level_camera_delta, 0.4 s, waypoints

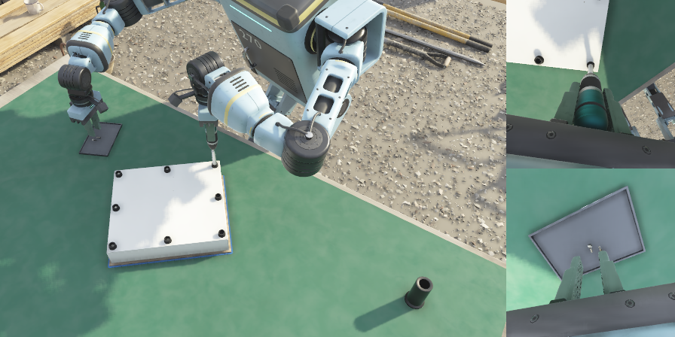R -516 1018 1043, 0 100 0, -33 0 -95, 24. L -113 857 867, -1 100 1, -2 -1 100, 31. Base. Camera 1819, 0 76 65, 100 0 0

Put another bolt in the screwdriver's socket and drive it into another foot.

R500500500 L499500502500500500469 B501500500
